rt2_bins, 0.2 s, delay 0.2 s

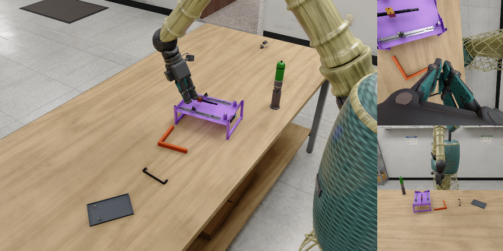R 596 -439 242, -37 8 -92, -55 78 29, 6. Base. Camera 414 646 946, 14 -78 -61, -99 -15 -3

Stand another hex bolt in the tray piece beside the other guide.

0 106 100 124 117 143 100 255 128 128 128
